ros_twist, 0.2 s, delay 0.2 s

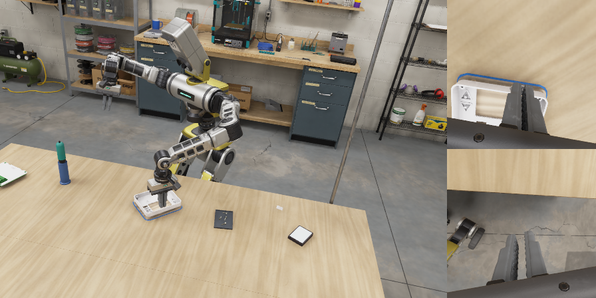R 379 -278 264, 20 0 -98, 71 -69 15, 11. L 524 305 86, 1 1 -100, 96 -28 1, 3. Base. Camera 1320 1203 1036, -69 -53 -49, -65 75 9

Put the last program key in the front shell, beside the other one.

right_twist: {linear: {x: 0.000, y: 0.000, z: 0.000}, angular: {x: 0.00, y: 0.00, z: 0.00}}
right_gripper: {position: 0.011}
left_twist: {linear: {x: 0.015, y: -0.162, z: -0.034}, angular: {x: 0.00, y: 0.00, z: 0.09}}
left_gripper: {position: 0.000}
cmd_vel: {linear: {x: 0.000, y: 0.000}, angular: {z: 0.00}}
